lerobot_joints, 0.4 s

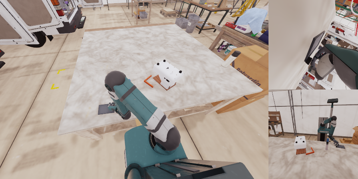R joints -40 57 134 -80 -81, 453 292 28, 93 1 -36, -5 99 -10, 0, tips 18 41 106, 19 53 108, 7 45 63. Torso joints 605. Base. Camera 12 161 788, 59 -10 -80, -17 -99 0
{"j1.pos": -40.3, "j2.pos": 56.6, "j3.pos": 133.8, "j4.pos": -80.3, "j5.pos": -81.4, "grip.pos": 0, "thumb_x.pos": 18.0, "thumb_y.pos": 40.6, "thumb_z.pos": 105.9, "index_x.pos": 19.0, "index_y.pos": 53.4, "index_z.pos": 107.6, "middle_x.pos": 6.6, "middle_y.pos": 45.1, "middle_z.pos": 62.7, "t1.pos": 604.8, "forward.pos": 0.0, "left.pos": 0.0, "turn_left.pos": 0.0}

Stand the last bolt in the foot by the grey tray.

{"j1.pos": -40.3, "j2.pos": 56.2, "j3.pos": 134.0, "j4.pos": -80.1, "j5.pos": -81.4, "grip.pos": 0, "thumb_x.pos": 18.2, "thumb_y.pos": 44.5, "thumb_z.pos": 103.7, "index_x.pos": 19.5, "index_y.pos": 50.6, "index_z.pos": 106.0, "middle_x.pos": 6.6, "middle_y.pos": 44.3, "middle_z.pos": 63.4, "t1.pos": 604.8, "forward.pos": 0.0, "left.pos": 0.0, "turn_left.pos": 0.0}
